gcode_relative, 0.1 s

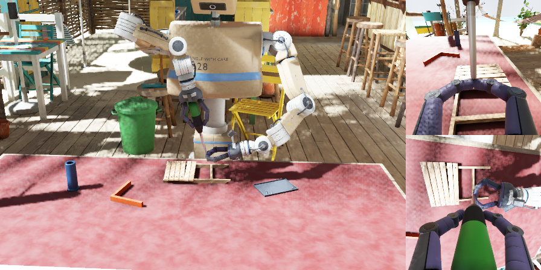R 346 -55 236, 3 24 -97, 0 97 24, 28, tips 0 -22 145, 0 23 146. L 348 -24 95, 1 -97 -25, -100 -1 0, 0, tips 0 7 130, 0 -6 131. Base. Camera 1936 49 828, -93 -5 -37, -5 100 0

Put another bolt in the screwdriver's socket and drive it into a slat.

T1 G91 G1 X-0.4 Y0.1 Z-1.4 A0.0 B0.0 C0.0 S13.1
T2 G91 G1 X0.0 Y0.0 Z0.0 A0.0 B0.0 C0.0 S0.5
